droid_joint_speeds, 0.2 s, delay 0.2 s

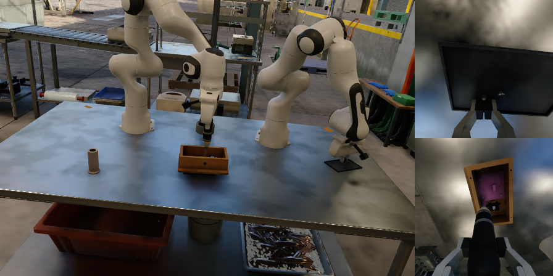R joints 16 8 29 127 -5 46 -37, 445 25 983, 0 1 -100, -100 8 0, 34. L joints -6 31 -43 152 73 20 94, 207 685 776, -4 -1 -100, 52 -86 -1, 2. Camera 1668 50 1460, -91 -2 -40, -6 99 9

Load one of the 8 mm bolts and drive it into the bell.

[-0.01, -0.10, 0.02, -0.04, 0.07, 0.13, -0.05, 0.70, 0.15, -0.14, -0.19, 0.09, -0.24, 0.01, 0.18, 1.00]
